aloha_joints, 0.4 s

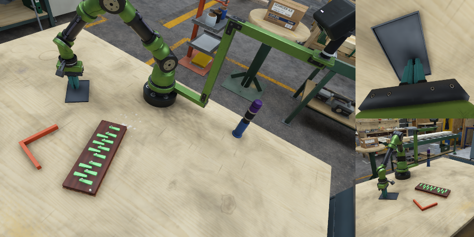R joints 32 36 -29 110 13 47 51, 231 -329 775, 0 0 -100, 66 -75 0, 6. Camera 654 378 1460, -62 -24 -74, -53 83 18
[0.555, 0.630, -0.498, 1.914, 0.234, 0.824, 0.891, 0.06]

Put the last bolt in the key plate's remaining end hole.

[0.649, 0.510, -0.405, 1.961, 0.266, 0.953, 0.702, 0.00]
